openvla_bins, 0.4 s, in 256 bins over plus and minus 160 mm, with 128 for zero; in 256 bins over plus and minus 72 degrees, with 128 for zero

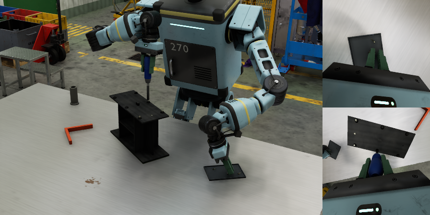R -58 -159 1808, -8 95 32, -84 -23 49, 29. L 272 245 1693, 43 85 30, -20 42 -89, 10. Base. Camera 966, 1 -91 -42

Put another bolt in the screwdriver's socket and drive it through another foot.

129 129 127 128 128 128 1 128 128 128 128 128 128 23 128 128 128
